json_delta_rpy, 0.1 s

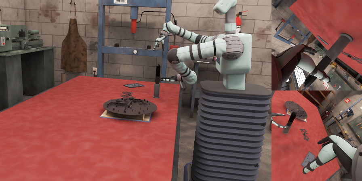R 503 -356 312, 1 0 -100, 71 71 0, 61, tips 13 -10 103, 13 89 104, 5 37 62. L 437 -89 132, 98 17 -8, -15 97 17, 81, tips 12 10 103, 18 -89 104, 3 -89 105. Base. Camera 332 1707 501, 16 -96 -25, -98 -17 5

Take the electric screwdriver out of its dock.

{"left": {"position": {"x": 7.0, "y": 3.0, "z": 2.0}}}
